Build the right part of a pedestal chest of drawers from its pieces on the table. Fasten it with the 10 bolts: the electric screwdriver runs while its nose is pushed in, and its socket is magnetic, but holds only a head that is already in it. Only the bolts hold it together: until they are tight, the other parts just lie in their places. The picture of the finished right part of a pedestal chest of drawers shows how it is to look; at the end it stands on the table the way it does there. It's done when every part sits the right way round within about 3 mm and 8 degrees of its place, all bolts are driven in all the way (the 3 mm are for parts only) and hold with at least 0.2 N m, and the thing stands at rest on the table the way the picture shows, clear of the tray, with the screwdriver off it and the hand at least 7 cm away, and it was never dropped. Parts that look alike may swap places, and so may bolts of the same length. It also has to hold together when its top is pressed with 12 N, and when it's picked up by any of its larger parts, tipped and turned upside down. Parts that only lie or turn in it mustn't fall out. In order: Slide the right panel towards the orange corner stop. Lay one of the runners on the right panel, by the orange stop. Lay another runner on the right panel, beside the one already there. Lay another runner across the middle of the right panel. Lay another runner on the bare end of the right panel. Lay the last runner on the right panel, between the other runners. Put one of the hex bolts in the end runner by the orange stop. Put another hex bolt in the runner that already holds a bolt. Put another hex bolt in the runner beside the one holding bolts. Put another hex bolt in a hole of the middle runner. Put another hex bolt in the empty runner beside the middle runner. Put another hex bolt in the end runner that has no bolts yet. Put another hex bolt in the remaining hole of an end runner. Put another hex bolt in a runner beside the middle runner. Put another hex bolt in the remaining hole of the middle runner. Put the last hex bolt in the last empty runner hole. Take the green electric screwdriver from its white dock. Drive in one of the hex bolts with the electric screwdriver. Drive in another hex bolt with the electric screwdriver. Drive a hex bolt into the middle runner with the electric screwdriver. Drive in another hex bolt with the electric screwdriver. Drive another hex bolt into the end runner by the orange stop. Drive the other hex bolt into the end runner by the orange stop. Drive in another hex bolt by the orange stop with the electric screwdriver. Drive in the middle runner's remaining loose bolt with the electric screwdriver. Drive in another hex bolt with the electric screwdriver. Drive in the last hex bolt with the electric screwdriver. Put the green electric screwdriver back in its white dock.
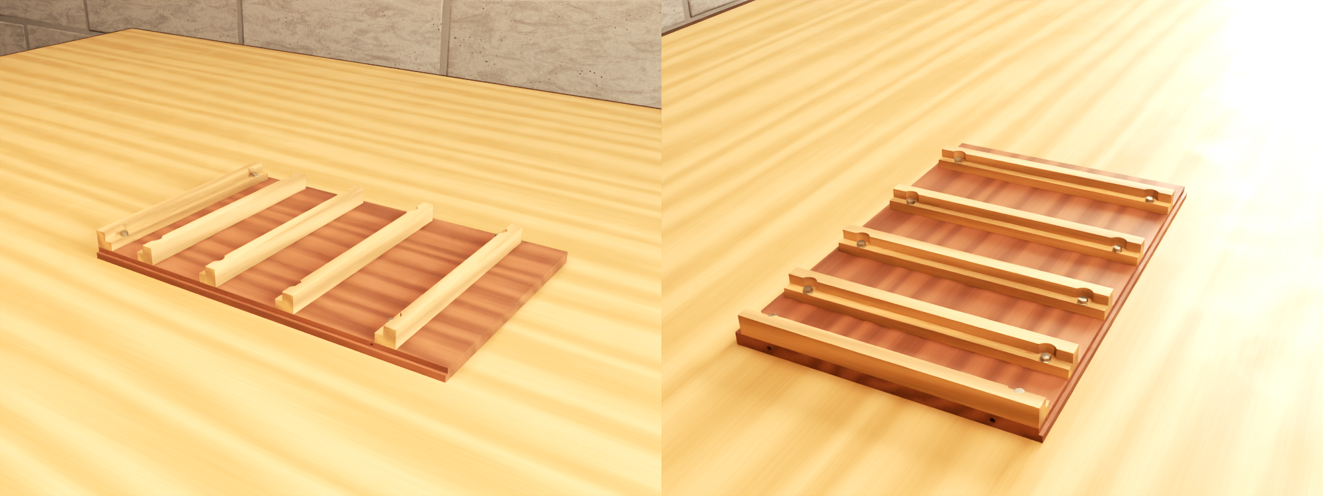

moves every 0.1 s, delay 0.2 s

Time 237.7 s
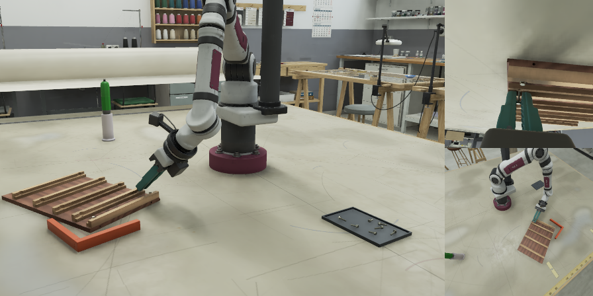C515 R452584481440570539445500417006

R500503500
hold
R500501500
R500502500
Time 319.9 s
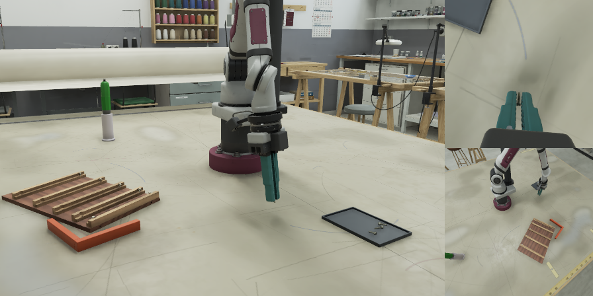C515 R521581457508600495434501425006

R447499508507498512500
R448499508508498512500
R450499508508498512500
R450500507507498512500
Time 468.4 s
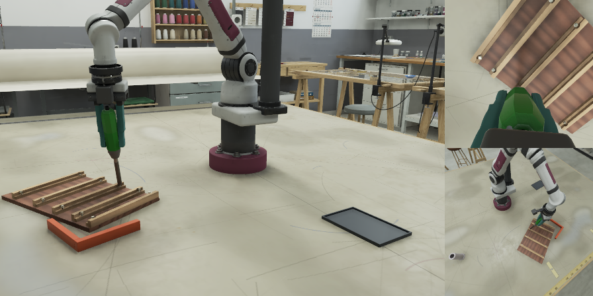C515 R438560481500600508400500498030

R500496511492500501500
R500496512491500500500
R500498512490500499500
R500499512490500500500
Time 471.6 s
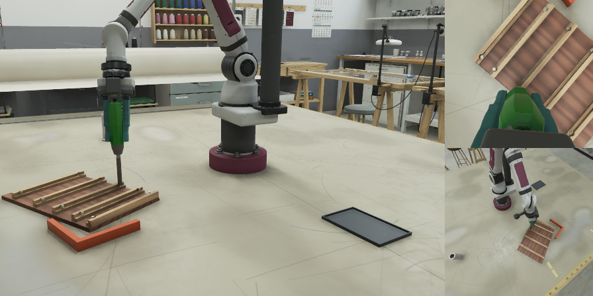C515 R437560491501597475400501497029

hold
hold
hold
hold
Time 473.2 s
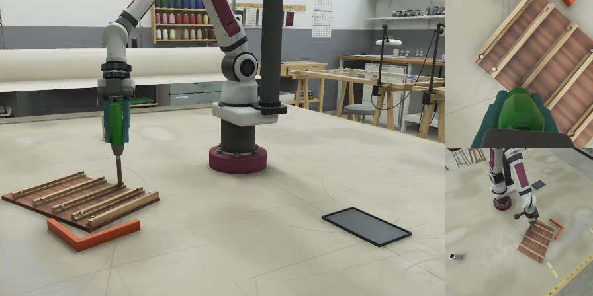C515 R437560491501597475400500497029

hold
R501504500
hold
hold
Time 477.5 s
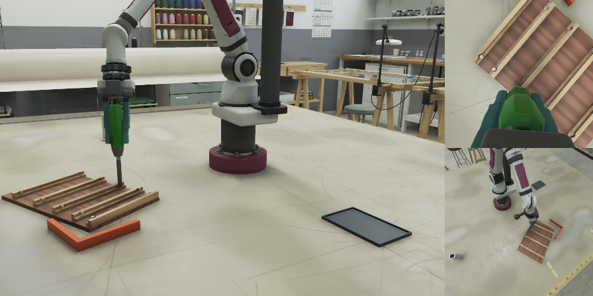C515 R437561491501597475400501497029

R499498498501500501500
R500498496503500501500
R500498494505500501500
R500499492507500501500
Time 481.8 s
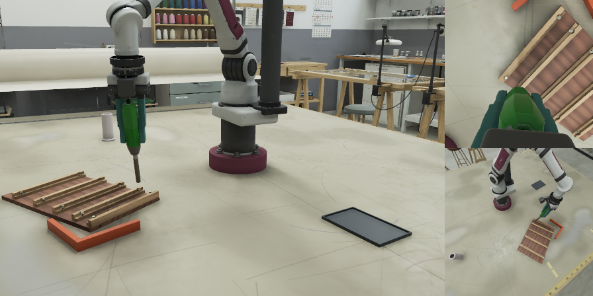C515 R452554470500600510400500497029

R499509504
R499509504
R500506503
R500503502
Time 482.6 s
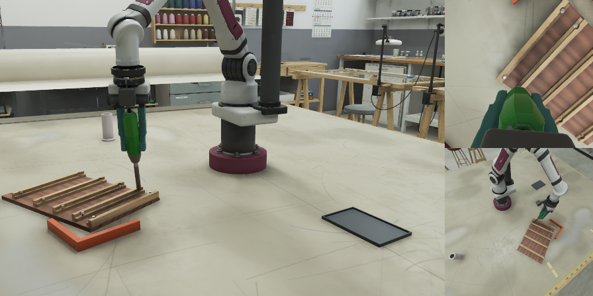C515 R451559473499600509400500497029

R500498508493500500500
R500497510490500500500
R501497511489500499500
R501497512489500499500
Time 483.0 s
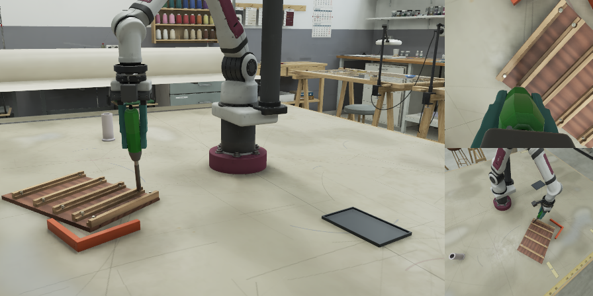C515 R451559476499600499400499497029

R500497512490500500500
R499498511491500500500
R499499508493500499500
R499499505496500500500
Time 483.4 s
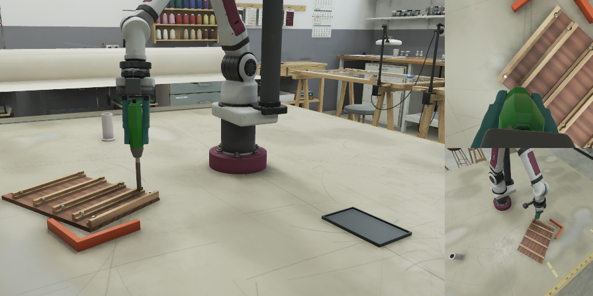C515 R451558481500598481400499497029

hold
R500499501500500500500
hold
hold
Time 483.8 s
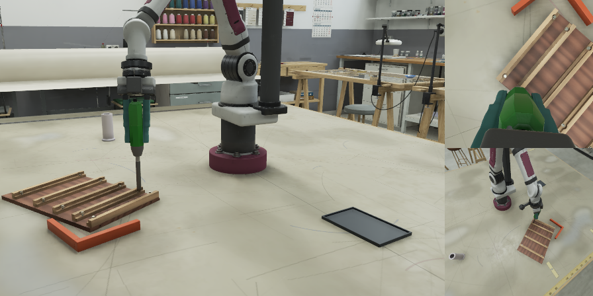C515 R451558483500597475400500497029

hold
hold
R500500500500500500500
hold
hold
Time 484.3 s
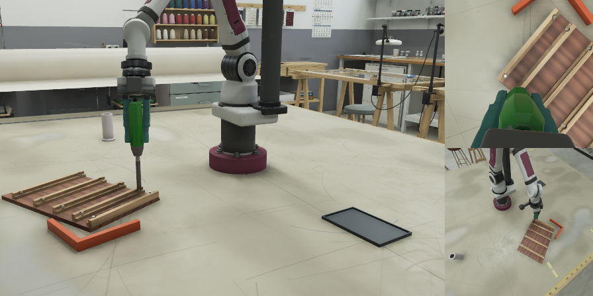C515 R451558483500597475400500497029

hold
hold
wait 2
R500500500
R500502500
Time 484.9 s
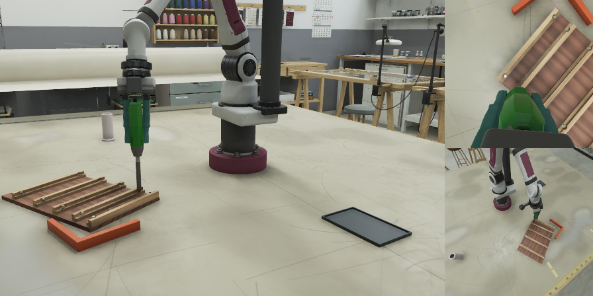C515 R451558483500597475400500497029

R500504500
R500505500500500500500
R500505501
hold
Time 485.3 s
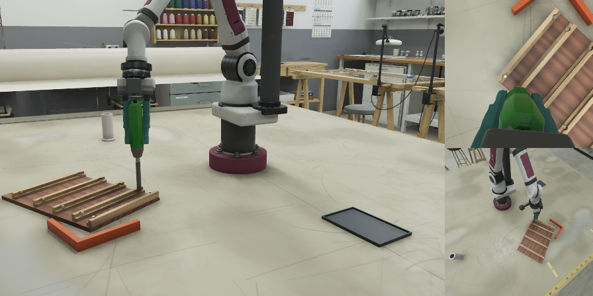C515 R451559482501597475400500497029

R501504500
hold
R500504499
hold
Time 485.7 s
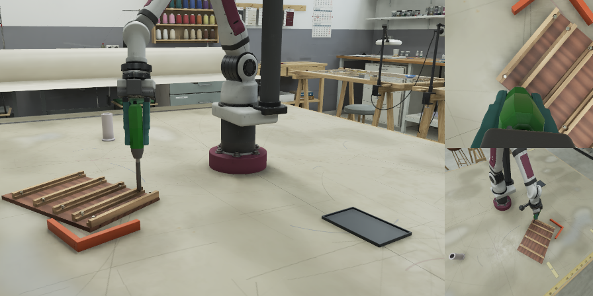C515 R451559482500597475400500497029

hold
hold
hold
hold
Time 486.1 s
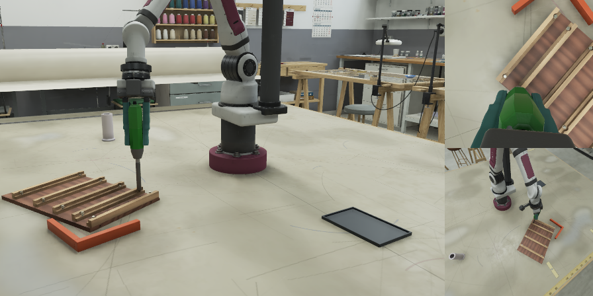C515 R451560482501597475400500497029

R500504499
hold
R500504500
hold
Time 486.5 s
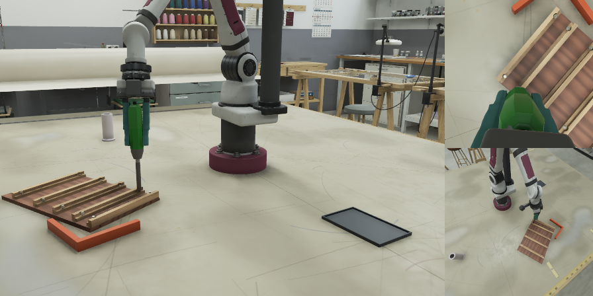C515 R451560482501597475400500497029

R500504499
hold
R500504500
hold
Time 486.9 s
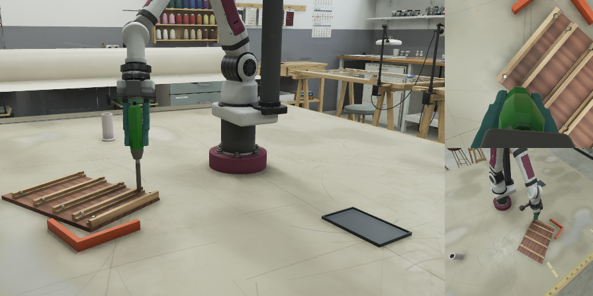C515 R451560482501597475400500497029

hold
hold
hold
R500504500
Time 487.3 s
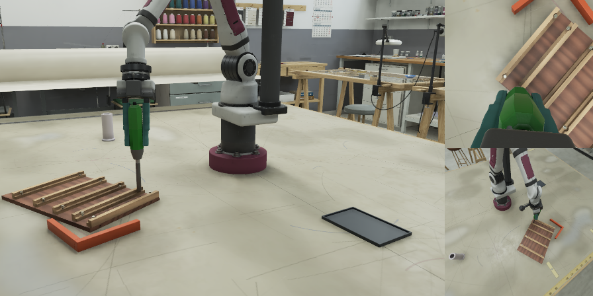C515 R451560482501597475400500497029

hold
R500504499
hold
hold
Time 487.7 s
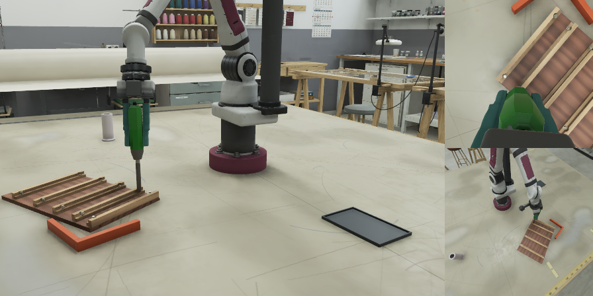C515 R451560482501597475400500497029

hold
R500504499
hold
hold
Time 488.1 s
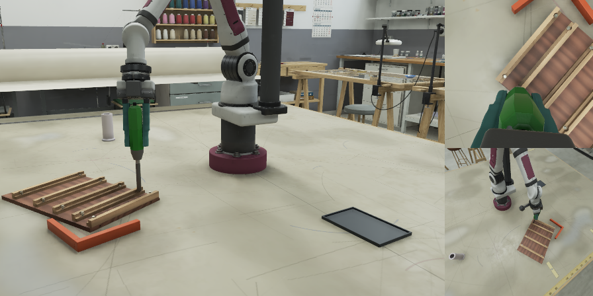C515 R451560482501597475400500497029

hold
hold
hold
hold
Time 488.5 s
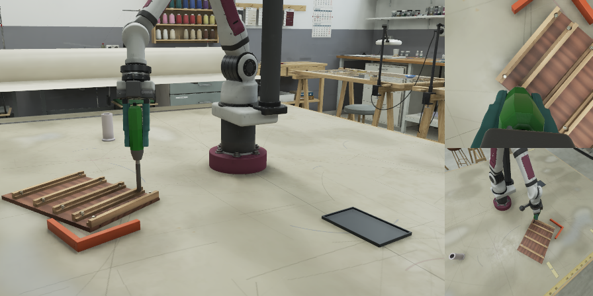C515 R451560482501597475400500497029

hold
hold
hold
R501503500
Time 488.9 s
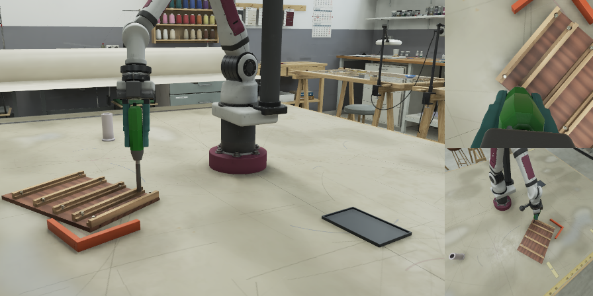C515 R451560482501597475400500497029

hold
R500503499
hold
hold
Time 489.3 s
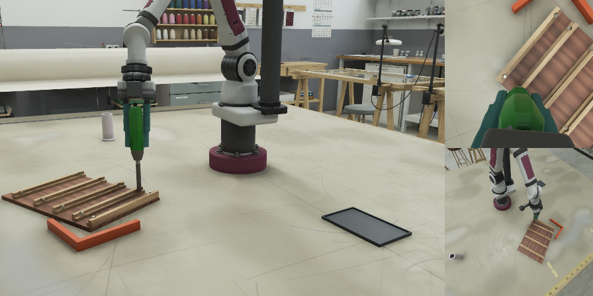C515 R451560482501597475400500497029

R500504499
hold
R501504499
hold
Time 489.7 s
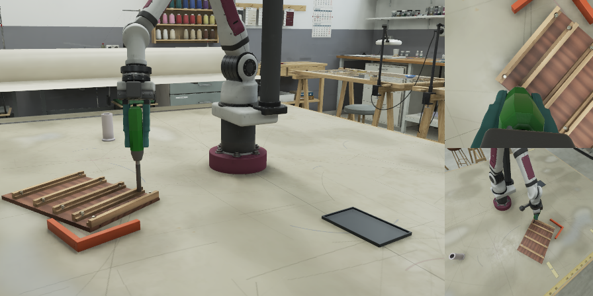C515 R451561482501597475400500497029

hold
hold
hold
hold
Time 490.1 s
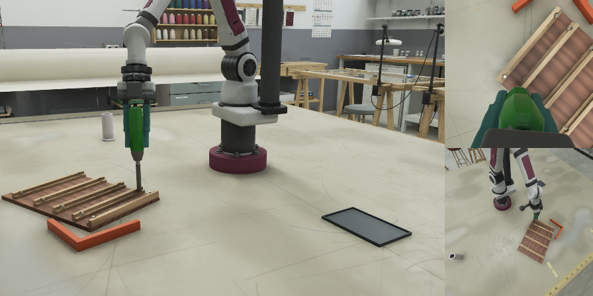C515 R451561482500597475400500497029

hold
hold
hold
hold
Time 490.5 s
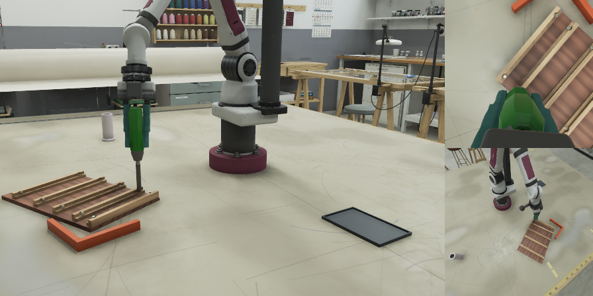C515 R451561482500597475400500497029

hold
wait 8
R500503499
R500502499
R499500498500500500500
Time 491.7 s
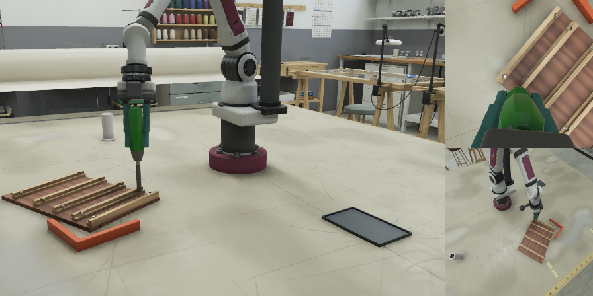C515 R451561482501597475400500497029

R499499497501500500500
R499498495503500500500
R499498493505500501500
R499500491507500502500
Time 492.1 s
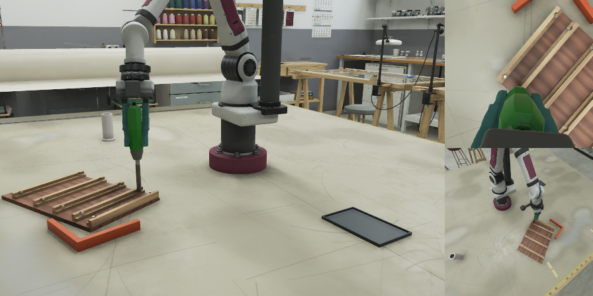C515 R451560481501598478400501497029

R499500489507500501500
R500501489507500501500
R501501489508500501500
R501501489508500501500
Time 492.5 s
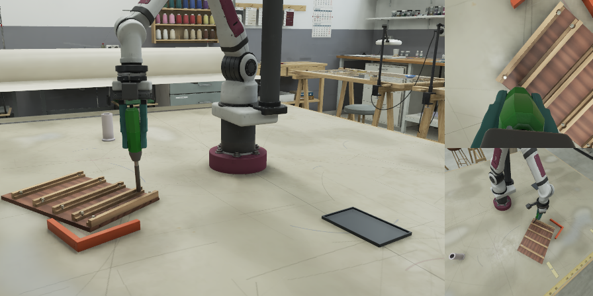C515 R450560478501600491400501497029

R501502489508500500500
R501502490508500500500
R501502490508500501500
R501501491507500500500
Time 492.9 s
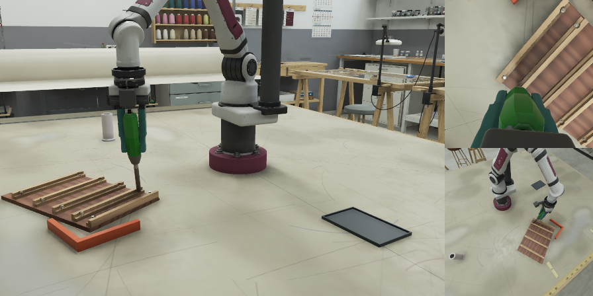C515 R451561473500600507400500497029

R502501492506499500500
R501499494504499500500
R500496496502500500500
R500495497
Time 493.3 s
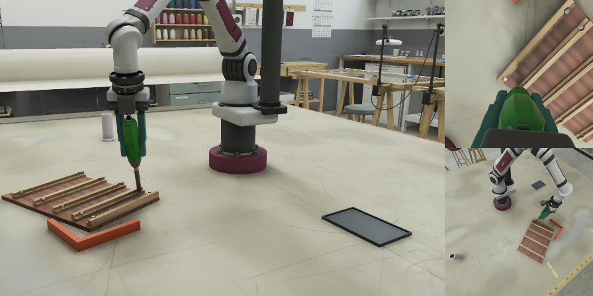C515 R451562470499598519400500497029

R500496498
R500495499
R500493499500502500500
R499491499500506501500
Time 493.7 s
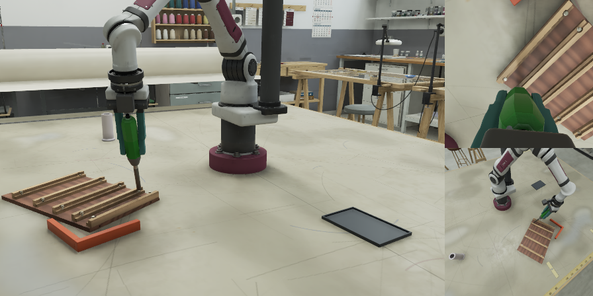C515 R452560469499598519400500497029

R498491499499512501500
R497491501498519502500
R496492503497525503500
R496494504497530502500
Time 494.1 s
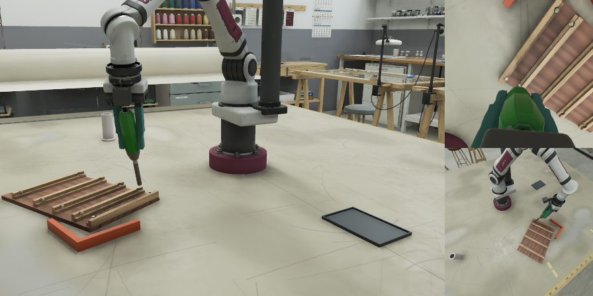C515 R451556469501598517401498515029

R496495504497532502500
R496495504497532502500
R495495505498532501500
R495495506498531500500
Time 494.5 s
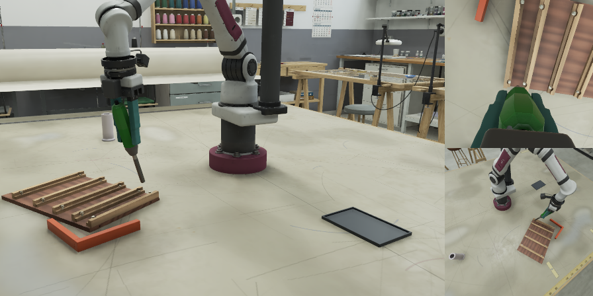C515 R449554470504599512415497553029

R495497505498530500500
R496499504499525500500
R498500502499519500500
R498501501499512500500
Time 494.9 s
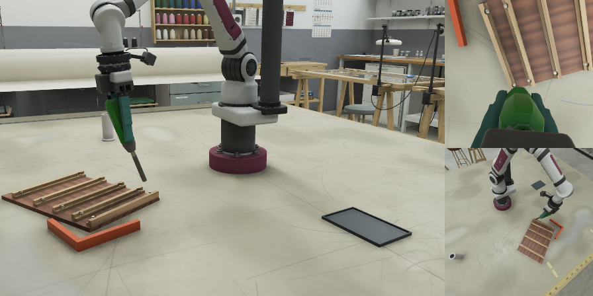C515 R447553472508600506448499586029

R499501501500506500500
hold
hold
R500499500500500500500
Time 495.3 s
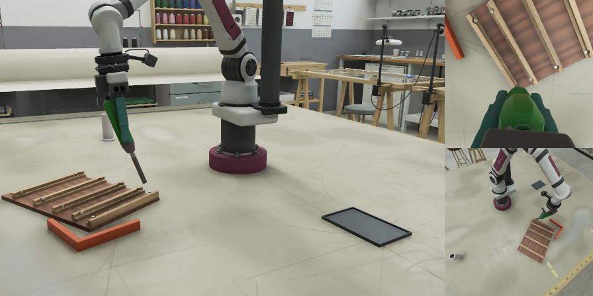C515 R447554473509600504463500593029

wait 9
R500500500
R500501500
R501505500
R503509500
R504510500
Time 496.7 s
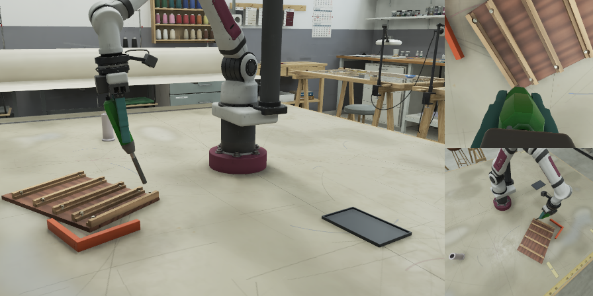C515 R447554473509600504463500593029

R505509500
R504507501
R502504501
R502501501
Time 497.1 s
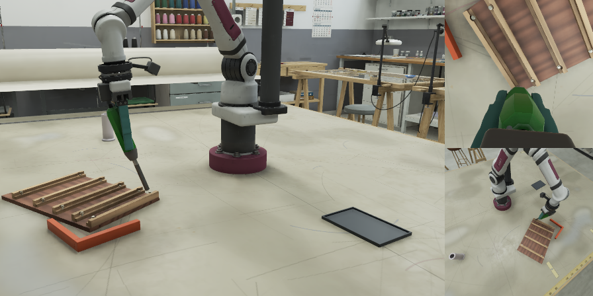C515 R448559473509600504463500593029

R503500502499501501500
R505499502498501503500
R507497502498500505500
R509497503497500507500
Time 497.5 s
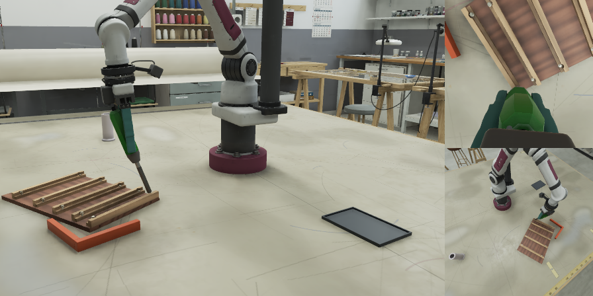C515 R449560473508600503463500593029

R511497504496500508500
R511497504496500509500
R510498504496500510500
R510498504496500509500
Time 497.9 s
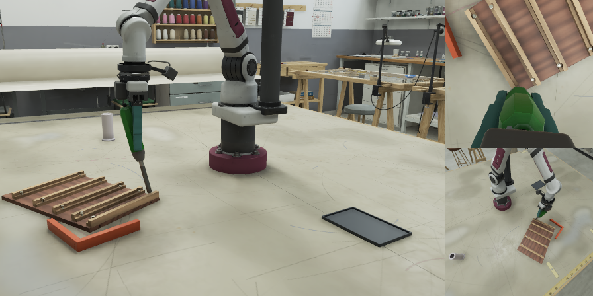C515 R453558475495600499463499593029

R508499504496500508500
R505499503498500506500
R503498502499500504500
hold
